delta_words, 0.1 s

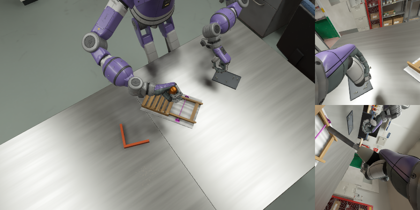R 83 893 464, 69 29 -67, 72 -12 69, 0, tips 36 63 103, 20 36 70, 5 35 69, -9 32 63. L 298 995 701, -13 94 -32, -82 8 57, 0, tips 17 -40 106, 19 -52 108, 6 -45 63, -11 -43 56. Base. Camera 1100, -3 89 45, 100 3 0

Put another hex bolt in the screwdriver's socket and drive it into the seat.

R right 15 up 19 away 17 tipaway 1 cw 3 tipright 7t499502499i501509486m499510488r499512491 L left 43 up 2 near 7 tipnear 14 tipright 1t501493496i501505497m500500501r500500500
